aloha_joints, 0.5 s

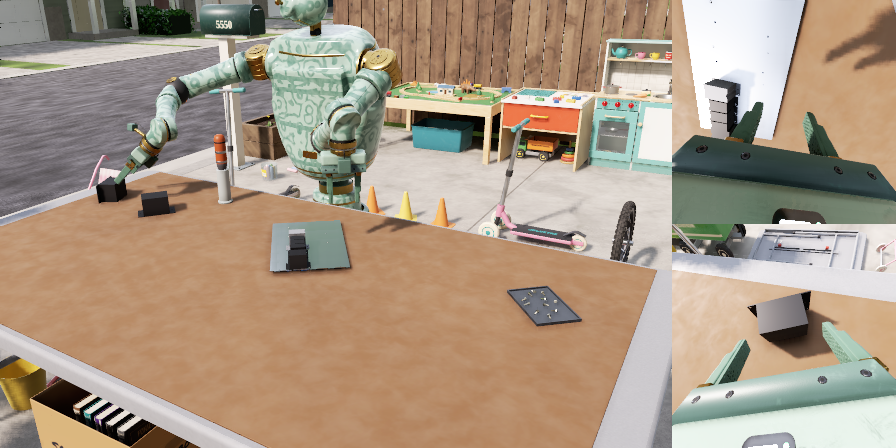R joints 75 53 -84 95 68 -112 -33, 567 -440 82, 31 -63 -71, -90 -44 0, 102. L joints 64 -12 43 87 29 -165 64, 540 377 131, 0 0 -100, -60 80 0, 56. Torso joints 269. Base. Camera 1814 1189 662, -78 -51 -37, -54 84 -3
[1.117, -0.206, 0.747, 1.512, 0.510, -2.880, 1.125, 0.51, 1.316, 0.931, -1.467, 1.650, 1.180, -1.959, -0.576, 0.93, 0.269, 0.000, 0.000, 0.000]

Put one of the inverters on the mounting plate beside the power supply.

[1.117, -0.205, 0.746, 1.511, 0.510, -2.880, 1.126, 0.51, 1.298, 0.921, -1.473, 1.582, 1.121, -1.873, -0.632, 0.93, 0.269, 0.000, 0.000, 0.000]
